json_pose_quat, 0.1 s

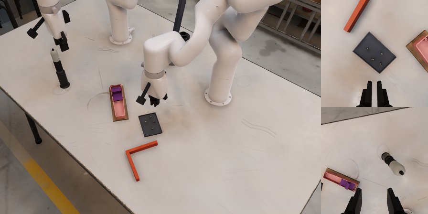R 479 -193 276, 0 0 -100, -17 -99 0, 44. L 354 205 125, 0 0 -100, 18 -98 0, 8. Camera 933 750 1001, -49 -43 -76, -67 74 1
{"right": {"position": [0.479, -0.193, 0.276], "rotation": [0.001, -0.996, 0.085, 0.000], "gripper": 0.044}, "left": {"position": [0.354, 0.205, 0.125], "rotation": [0.000, -0.996, -0.088, -0.001], "gripper": 0.008}}

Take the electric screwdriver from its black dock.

{"right": {"position": [0.488, -0.234, 0.278], "rotation": [0.001, -0.989, 0.146, 0.000]}, "left": {"position": [0.354, 0.205, 0.124], "rotation": [-0.001, -0.996, -0.087, -0.001], "gripper": 0.009}}
